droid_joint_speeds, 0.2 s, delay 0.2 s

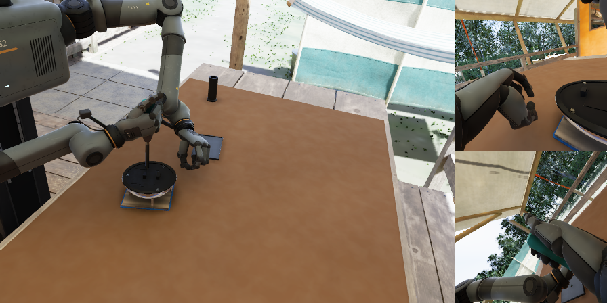R joints 23 34 -53 119 51 8 82, 467 122 1020, -23 93 29, 97 20 13, 0, tips 71 93 78, 24 39 90, 6 28 76, -12 28 72. L joints 79 73 -110 116 141 30 -17, 583 145 816, 32 -56 -76, -89 8 -44, 1, tips 17 -34 107, 25 -59 109, 6 -44 75, -13 -40 67. Torso joints 588. Base. Camera 1050 -610 1478, -36 76 -55, 87 48 10

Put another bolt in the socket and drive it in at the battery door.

[0.00, 0.00, -0.01, 0.00, 0.00, 0.01, 0.00, 1.00, 0.000, 0.000, 0.000, 0.000, 0.000, 0.000, 0.000, 0.000, 0.000, 0.000, 0.000, 0.000, 0.00, 0.00, 0.00, 0.00, 0.00, 0.00, 0.00, 0.99, 0.000, 0.000, 0.000, 0.000, 0.000, 0.000, 0.000, 0.000, 0.000, 0.000, 0.000, 0.000, 0.000, 0.000, 0.000, 0.00]
